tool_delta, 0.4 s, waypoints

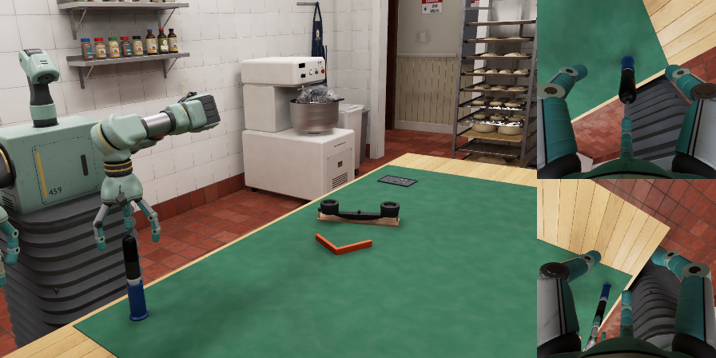R -534 402 791, 0 100 1, -72 0 70, 80, tips 0 -48 147, 41 24 146, -42 24 146. L -347 440 1021, 0 100 0, -69 0 -72, 118, tips 0 67 147, 58 -34 147, -58 -33 147. Base. Camera 671, -1 30 95, 100 5 0

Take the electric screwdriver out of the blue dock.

R500500500500500500501t500500500i500500500m500500500 L500500582499500500500t500500500i500500500m500500500 B500500500
